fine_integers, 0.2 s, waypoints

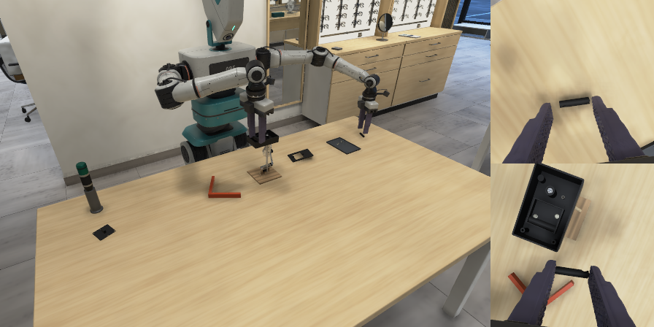R 474 -92 243, -10 8 -99, 99 13 -9, 44. L 418 645 40, 0 0 -100, 90 -44 0, 53. Base. Camera 1342 -708 784, -71 46 -53, 56 83 -3
47438,-9179,24274,-19918,-22575,34,4366,41751,64543,3966,-26672,-16582,25,5252,0,0,0

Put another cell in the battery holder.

47841,-5267,24192,-22146,-21734,35,4206,41716,64504,3903,-26673,-16577,43,5252,6,0,0
